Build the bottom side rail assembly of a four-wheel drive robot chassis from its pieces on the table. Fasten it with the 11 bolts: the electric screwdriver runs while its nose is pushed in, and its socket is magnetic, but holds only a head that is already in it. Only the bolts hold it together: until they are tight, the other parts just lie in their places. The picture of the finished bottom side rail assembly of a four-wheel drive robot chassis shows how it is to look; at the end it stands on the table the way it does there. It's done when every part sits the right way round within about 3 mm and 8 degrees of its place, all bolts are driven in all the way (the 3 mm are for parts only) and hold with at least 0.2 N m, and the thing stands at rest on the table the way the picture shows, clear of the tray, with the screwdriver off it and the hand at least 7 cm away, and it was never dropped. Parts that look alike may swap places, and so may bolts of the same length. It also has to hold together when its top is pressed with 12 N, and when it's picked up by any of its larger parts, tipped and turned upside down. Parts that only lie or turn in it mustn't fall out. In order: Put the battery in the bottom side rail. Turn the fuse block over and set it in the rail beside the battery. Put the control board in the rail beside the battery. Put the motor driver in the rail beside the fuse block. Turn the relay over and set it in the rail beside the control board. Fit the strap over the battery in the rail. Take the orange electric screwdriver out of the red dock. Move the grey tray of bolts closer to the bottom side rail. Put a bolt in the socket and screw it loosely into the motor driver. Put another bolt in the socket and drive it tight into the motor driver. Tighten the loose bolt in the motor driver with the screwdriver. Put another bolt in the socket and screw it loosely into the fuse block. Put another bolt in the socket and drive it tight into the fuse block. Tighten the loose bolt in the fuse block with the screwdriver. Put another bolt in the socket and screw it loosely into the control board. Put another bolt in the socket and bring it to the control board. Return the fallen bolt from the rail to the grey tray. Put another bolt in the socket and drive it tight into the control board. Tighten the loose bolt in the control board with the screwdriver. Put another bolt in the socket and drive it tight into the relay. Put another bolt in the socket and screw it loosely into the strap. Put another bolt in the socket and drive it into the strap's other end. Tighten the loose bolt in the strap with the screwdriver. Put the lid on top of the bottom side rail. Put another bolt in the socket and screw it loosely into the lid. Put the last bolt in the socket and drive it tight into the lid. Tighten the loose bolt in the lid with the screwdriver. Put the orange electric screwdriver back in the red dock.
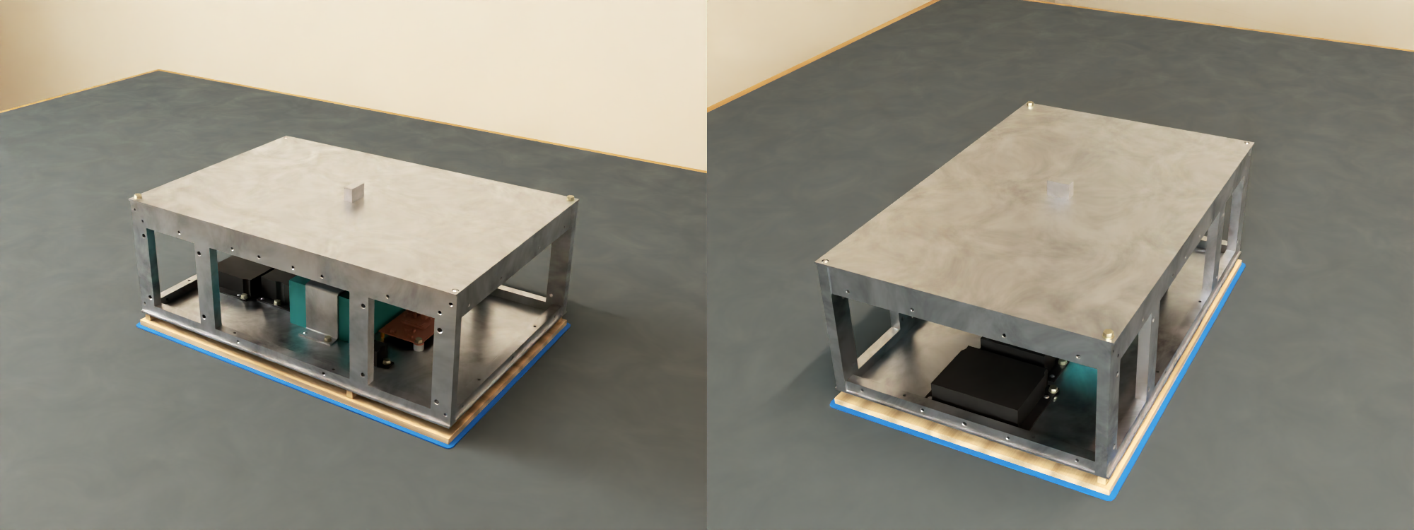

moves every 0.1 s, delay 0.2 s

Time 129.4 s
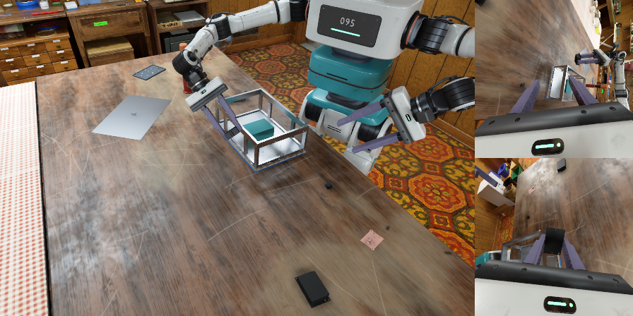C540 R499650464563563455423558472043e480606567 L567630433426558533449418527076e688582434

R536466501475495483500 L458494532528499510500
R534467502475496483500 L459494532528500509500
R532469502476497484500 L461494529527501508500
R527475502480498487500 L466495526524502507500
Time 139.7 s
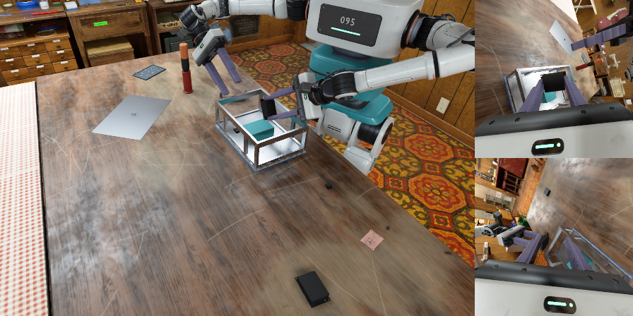C540 R493623486548562438448577537061e481594599 L522638477436560548483428567052e633568426

R486497509517520501500 L501511509474521497500
R485497510516521501500 L501511510474522496500
R485495510515522502500 L502511510476523496500
R486496510514523502500 L503510511478525495500
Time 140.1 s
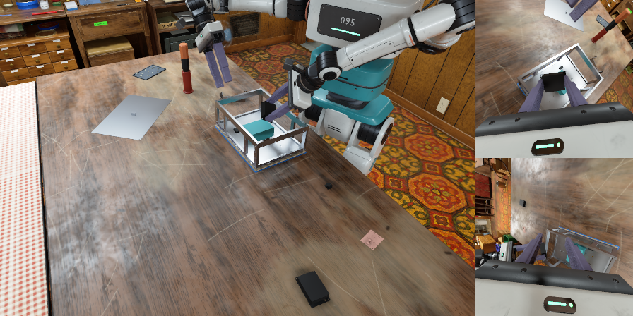C540 R485622491527580447466560572061e480588598 L523643482453581535511466594052e615548441

R485496509513523503500 L503509510479526494500
R484496510512523504500 L502509510480526493500
R485495510510524504500 L502509510481527492500
R485495510509525505500 L502509509483528491500
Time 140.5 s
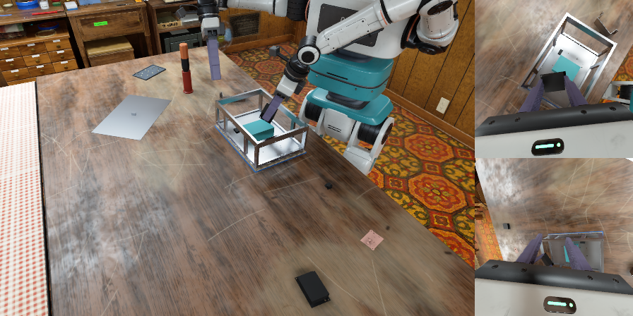C540 R479620496506590458492543590061e479584594 L524648487471594521546494589052e603544452

R486494509508523505500e499488488 L502511508485528490500
R488495508507521505500 L503515508487528489500
R490495508505517505500 L503521508490524490500e474528509
R493497505504511504500 L502528505493516493500e480534498
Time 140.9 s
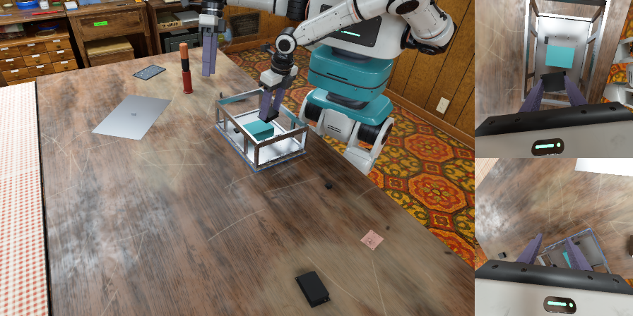C540 R474618499489594468519533593061e479581591 L524652490490599508575503566052e594547460

R496499502502506502500 L501533502496508497500e486536493
R498500500501503501500 L499534501499503499500e491536491
R500499501 L498533501e494533491
R501500500500500500500 L500533500e496531493
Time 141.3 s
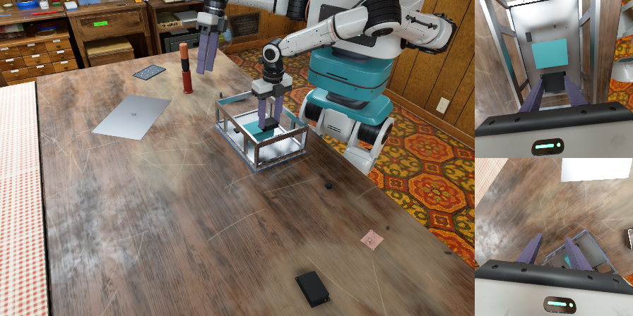C540 R471617501480595475531530590061e478578587 L525666492500600500588500548052e584564460

R500500500 L501529500e498527494
L501520500
L500511500
L500505501
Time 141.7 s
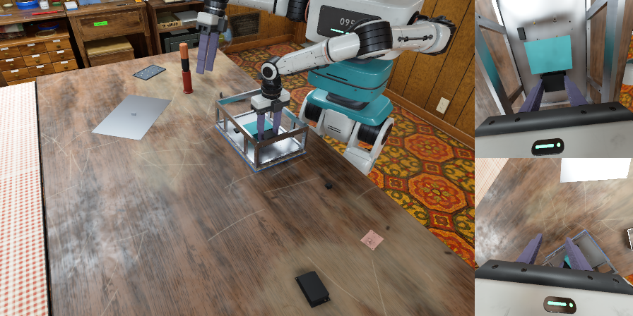C540 R471616501480595475531530590061e478579587 L525678492500600500588500548052e583574458

hold
L500500500
hold
hold
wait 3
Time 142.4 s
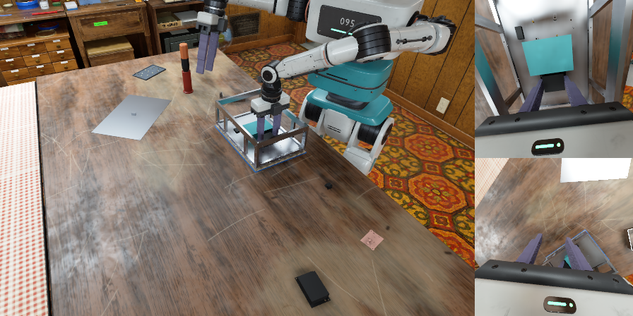C540 R471616501480595475531530590061e478578587 L525680492500600500588500548052e582577458

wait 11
L500502500
L499505499e500508498
L498506499e500511497
L498505500e500510497
Re500501500 L499503500499500501500
L500503500
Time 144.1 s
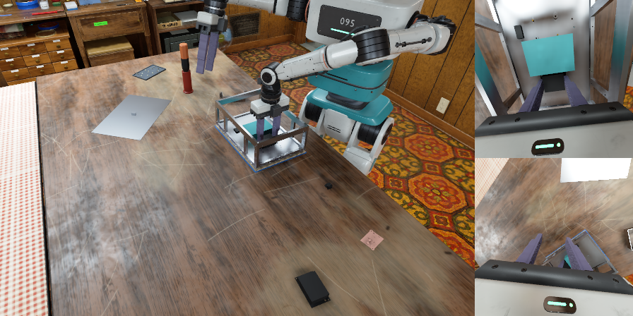C540 R471616501480595475531530590061e478578587 L525681492500600500588500548052e582579457

R500500500
L501502499
hold
L502502500
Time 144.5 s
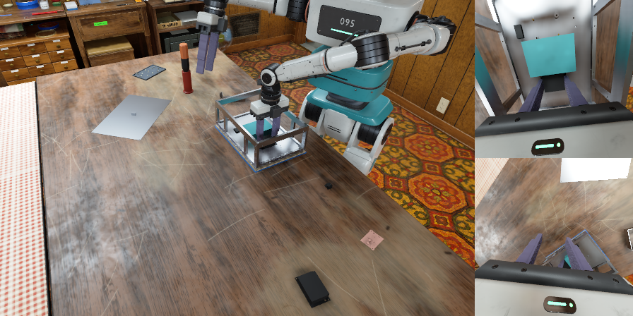C540 R471616501480595475531530590061e478578587 L525682492499600499587501548052e583581457

L501501501500501500500
hold
hold
L499500500
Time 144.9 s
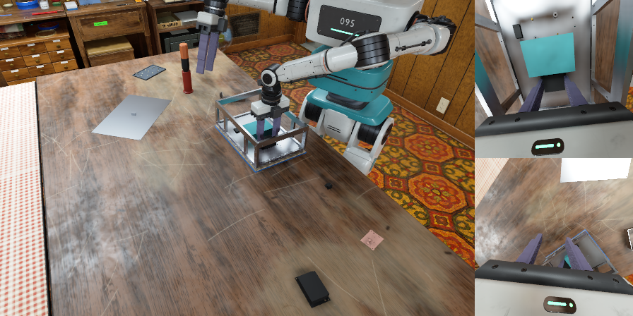C540 R471617501480595475531530590061e478578587 L525683492499600499588501548052e583581457

L499501500
L500502500
hold
L500502500
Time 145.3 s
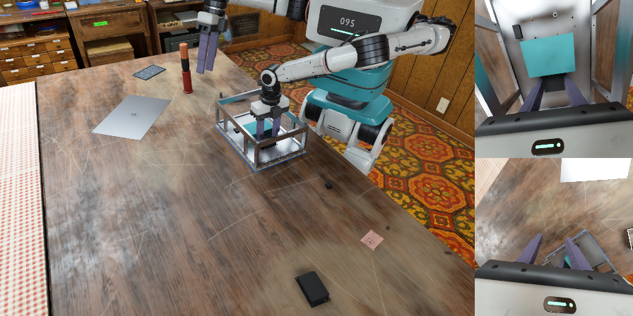C540 R471616501480595475531530590061e478578587 L525683492499600499588501548052e583581457

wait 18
L500502500500500500505
hold
L500502500500500500509
hold
L500502500500500500515
hold
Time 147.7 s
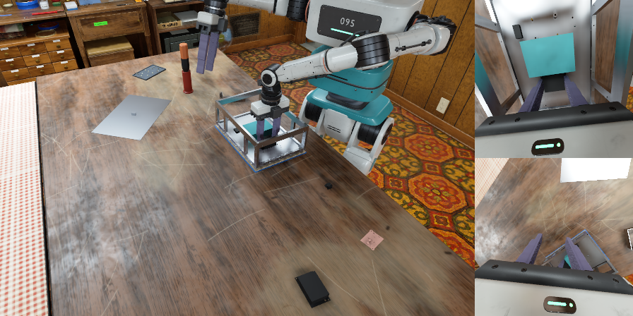C540 R471616501480595475531530590061e478578587 L525683492499600499588501548052e583582457

L500500500500500500496
hold
L500500500
L500500500500500500507
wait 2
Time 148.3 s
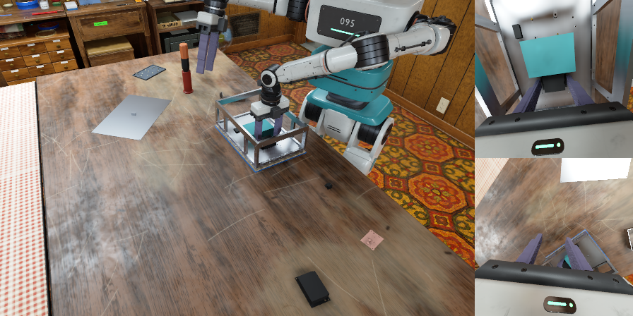C540 R471616501480595475531530590061e478578587 L525683492499600499588501548067e583582457

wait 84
L500499500
R500500500500498500500 L500495500
R500500500501496501500 L500488500
R500500500502493502500 L499476500
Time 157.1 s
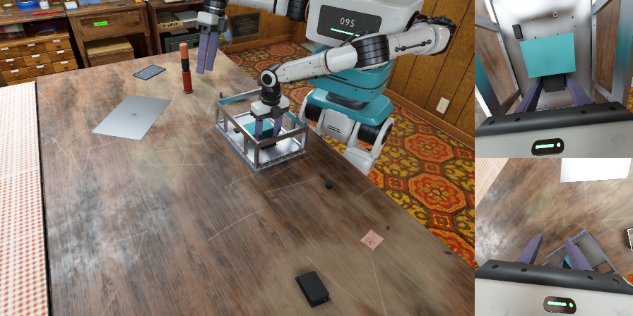C540 R471616501480595475530530590061e478578587 L525682492499600499588501548064e583581457

R500500500502489503500 L499466499
R500500500503486503500 L501457498
R500501500503484504500 L503453495
R500500500503482505500 L509457487500499499500
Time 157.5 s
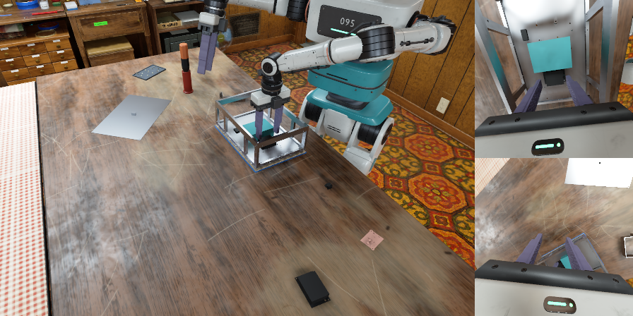C540 R471617501480595475515528595061e478579587 L525668492499600499588501548064e585573455

R500500500504483504500 L516466477500498499504e522476483
R500500500504486503500 L522479468500498500500
R501500500502488503500 L525491461500498500500
R501500500501492502500 L528499458500498499500
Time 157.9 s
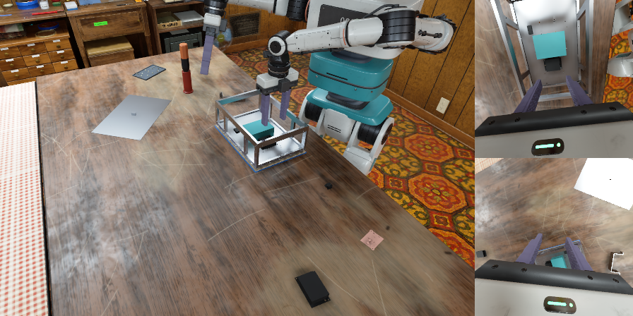C540 R471617501481595476492523597061e478578587 L529654485499600499587502549064e591565450

R500499500501496501500 L529501458500498499500
R500499500501498501500 L528502458500497499500
L527503458500497499500e533499481
L526505459500498499500
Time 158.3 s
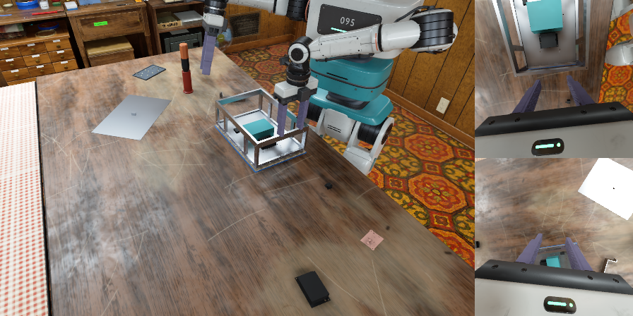C540 R471616501481595476481521596061e478578587 L543653464499600499585501553068e610563436

L526506460500498499504
L526507460500497499500
L526508459
L527508460499498500500
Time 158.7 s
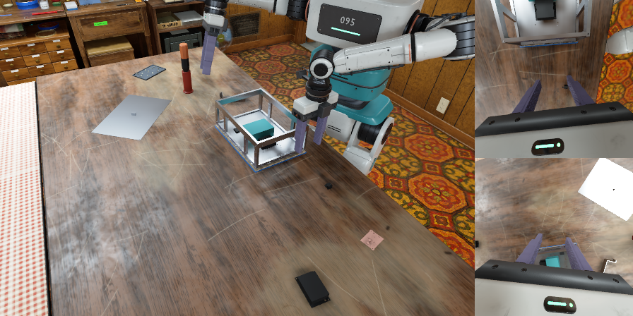C540 R471616501480595476481521596061e478578587 L554656446500600500583500556072e624564429

L527509460499497500500e529504493
L526511461500497500500
L524512460500498500500
R500500499 L525514459500498499503
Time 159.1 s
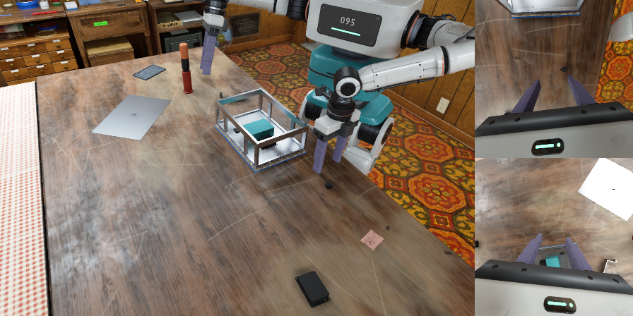C540 R471616501480595476481521596061e478578587 L565659431499600500581501558072e635566426

L525514459499497499500
L524514460
L524515460500498500500e514509498
L525516460500497500496
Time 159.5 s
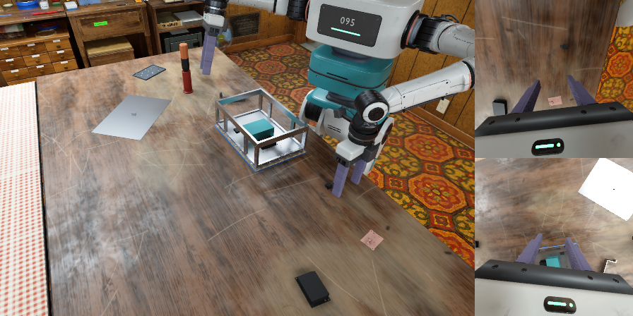C540 R471616501480595476481521596061e478578587 L577666411500600500579500561075e646572423

L524516461
L522516466499498500500
L518513471499498500506
L513509480
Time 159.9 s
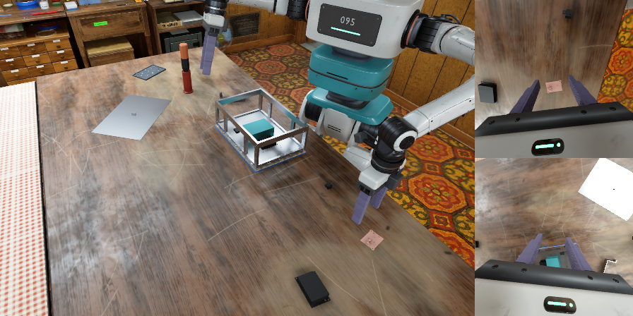C540 R471616501480595476481521596061e478578587 L586672396500600500577500564075e650576423

L508505488
L503502494
hold
hold
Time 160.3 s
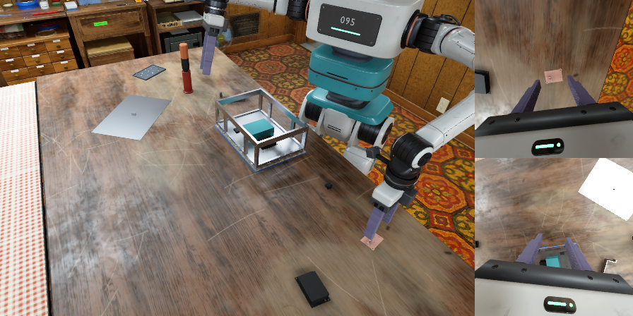C540 R471616501480595476481521596061e478578587 L591676389500600500576500565071e652580423

hold
hold
hold
hold
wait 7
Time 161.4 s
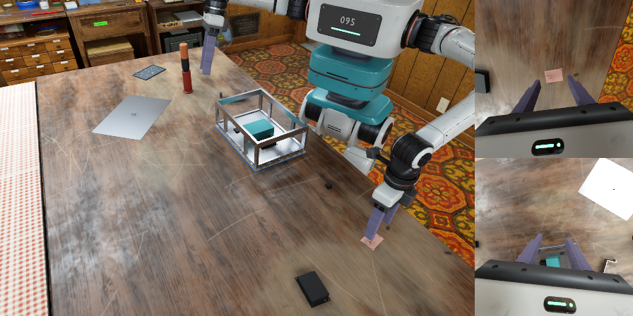C540 R471616501480595476481521596061e478578587 L591676389500600500576500565071e652580423

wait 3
L500501500500500500497
L500506500
L500512500500499500500
L500519500
L500522499
L500519500
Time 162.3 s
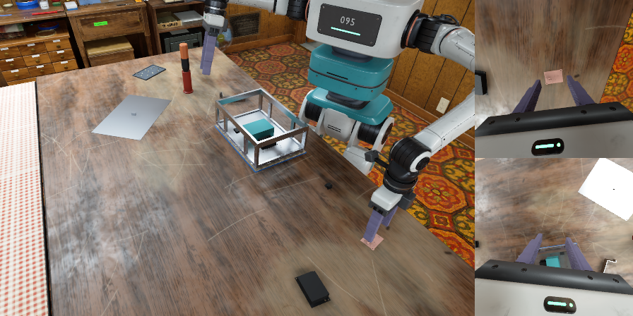C540 R471616501480595476481521596061e478578587 L591679389500600500576500565068e651581422

L499513500500500500500
L499510500
L499508501500500500503
hold
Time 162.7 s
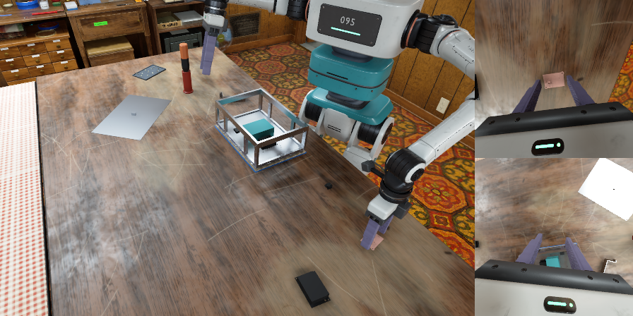C540 R471616501480595476481521596061e478578587 L591687389500600500576500566068e649585422

L500501500
hold
L500501499500500500497
hold
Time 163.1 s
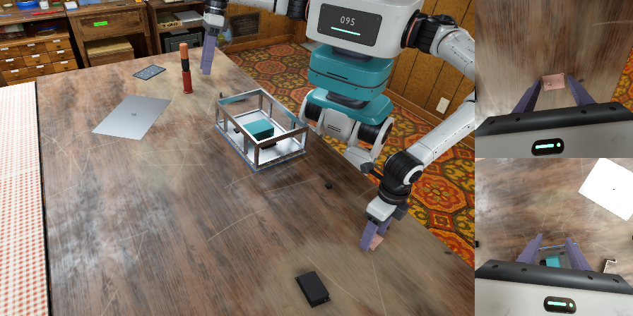C540 R471616501480595476481521596061e478578587 L591688389500600500576500566070e648586422

hold
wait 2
L500501500500500500497
hold
L500501500500500500497
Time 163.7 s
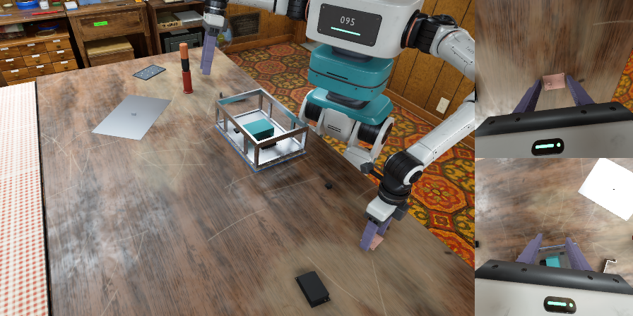C540 R471616501480595476481521596061e478578587 L591688389500600500576500565067e648586422

hold
L500501500500500500497
hold
L500501500500500500497
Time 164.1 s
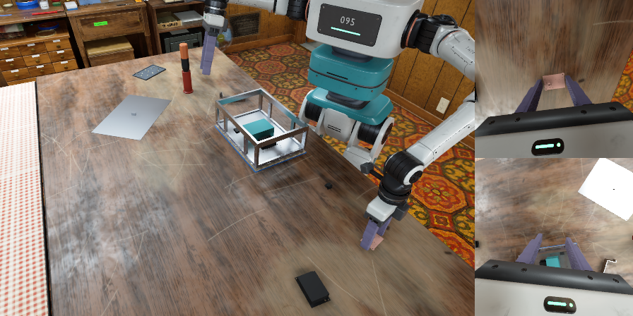C540 R471616501480595476481521596061e478578587 L591688389500600500576500565058e648586422

hold
L500501500500500500497
hold
L500501500500500500497
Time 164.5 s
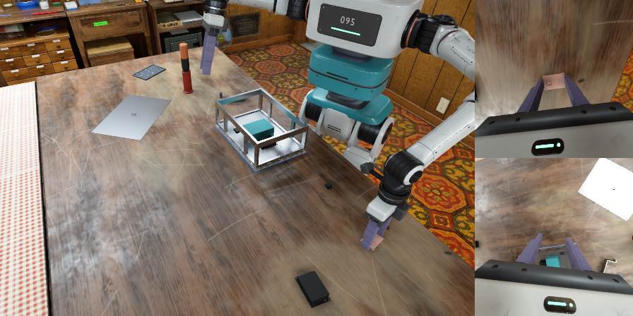C540 R471616501480595476481521596061e478578587 L591688389500600500576500565054e648586422

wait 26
L500499500
L500494500
L499485500e501490500
L499474500
L499466500
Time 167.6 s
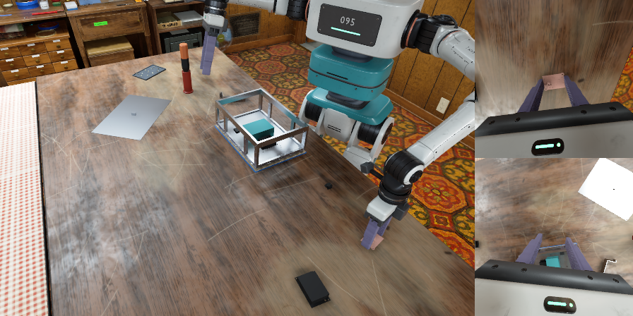C540 R471616501480595476481521596061e478578587 L591687389500600500576500565054e649586422

L501461500
L501463500
L501474500
L501486499
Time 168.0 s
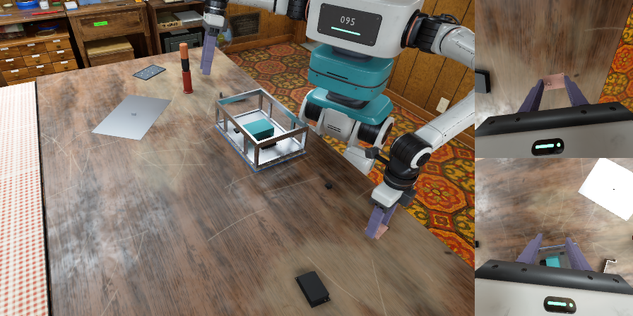C540 R471616501480595476481521596061e478578587 L591671389500600499576501565054e653577423

L501495500
L500498500
hold
hold
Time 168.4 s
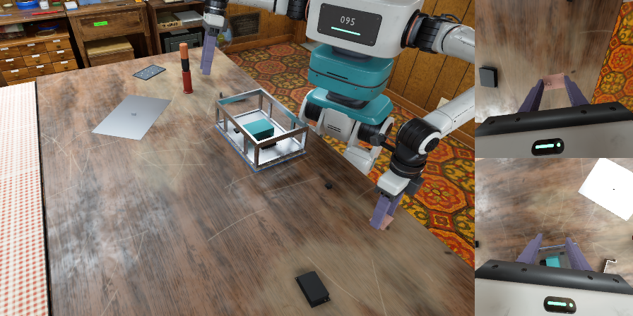C540 R471616501480595476481521596061e478578587 L591666389500600500576500565054e654576423

hold
hold
B500500498
R499500504500501500500 L495501500500501500500 B502500489
R496500513500503500500 L485500502500503500500 B506500474
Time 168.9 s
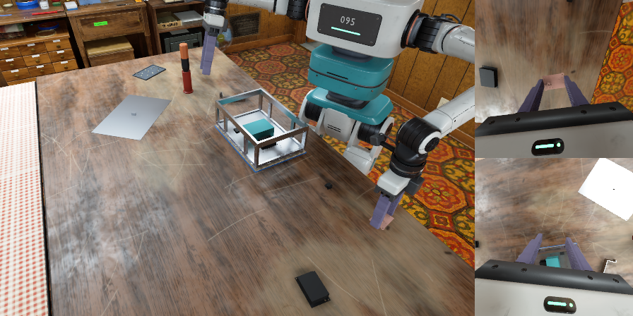C540 R471616501480595476481521596061e478578587 L590666389500600500576500565054e654576423

R492501523500505500500 L473500504500505500500 B509500458
R491501529500506499500 L466500507500506499500 B512499445
R494500530500506499500 L468500508500506499500e468500504 B514499436
R497500525500505500500 L474499508500505500500 B514499432
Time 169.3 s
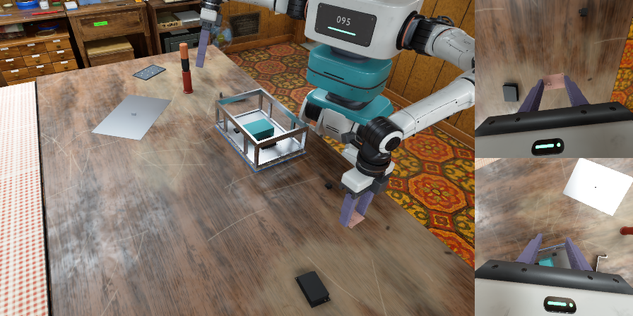C540 R463616524476595480499521598061e483579607 L560666392500600500586500551054e627576417

R499500516500503500500 L483500506 B514499432
R500499507 B513499436
R500500498 L502500499 B512500444
R499500488500498500500 L511500493500498500500 B509500457
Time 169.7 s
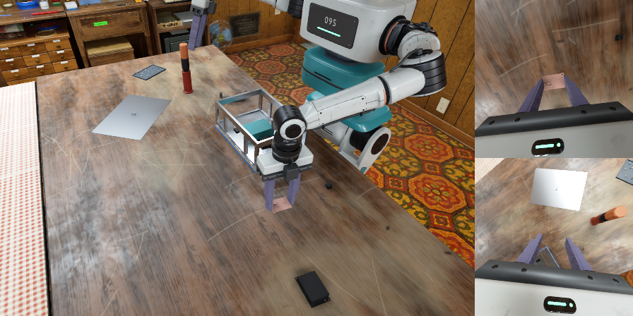C540 R457616554472595485521521595061e494581628 L522666403501600500595499530054e596577415

R498500479500496500500 L520500487500496501500 B506500472
R497500472501494500500e486494481 L527500483500495501500 B503500487
R497499469501494500500 L529500481500494501500
R497500473500495500500 L525501484500494500500
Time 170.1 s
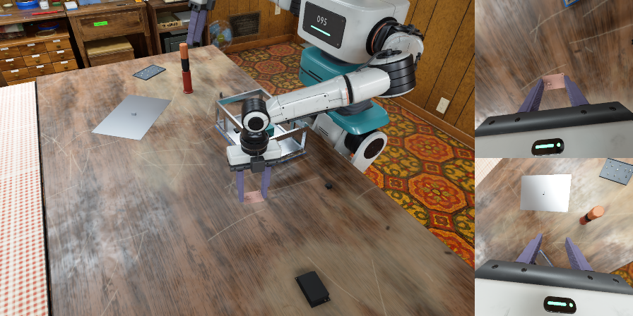C540 R455617563472595487528521594061e501580637 L509666408500600500597500523054e579576413

R498501483500496500500 L517501490
R499500492 L508499496500499500500
R500500497
R500500499 L501500499
